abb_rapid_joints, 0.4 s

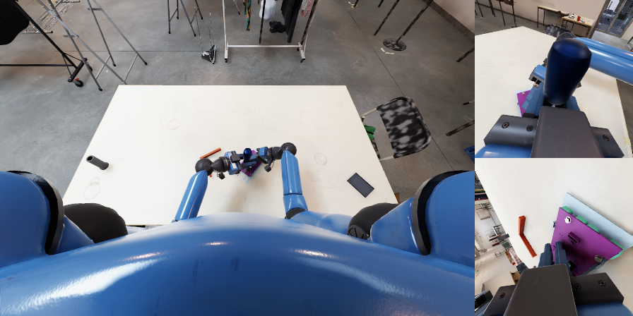R joints 3 3 86 49 -85 3, 482 -69 34, 12 75 -65, -10 -64 -76, 9. L joints -17 -12 111 61 -60 -66, 418 -64 155, 32 -88 -34, -94 -34 0, 35. Torso joints 676. Base. Head 0 63. Camera 91 0 822, 45 0 -89, 0 -100 0
T_ROB_R: MoveAbsJ [3.2,3.4,85.8,49.2,-84.8,3.0], vmax, fine, tool0;
T_ROB_R: g_MoveTo 8.8;
T_ROB_L: MoveAbsJ [-17.0,-12.1,111.0,60.8,-59.8,-66.0], vmax, fine, tool0;
T_ROB_L: g_MoveTo 35.2;
Set_torso [676.2];
Set_base [0.0,0.0,0.0];
Set_head [0.0,63.3];

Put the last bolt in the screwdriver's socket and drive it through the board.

T_ROB_R: MoveAbsJ [2.9,3.5,85.2,49.0,-84.3,3.0], vmax, fine, tool0;
T_ROB_R: g_MoveTo 9.8;
T_ROB_L: MoveAbsJ [-16.6,-12.1,110.6,61.4,-59.9,-66.7], vmax, fine, tool0;
T_ROB_L: g_MoveTo 0.6;
Set_base [0.1,0.1,0.0];
Set_head [0.1,63.3];
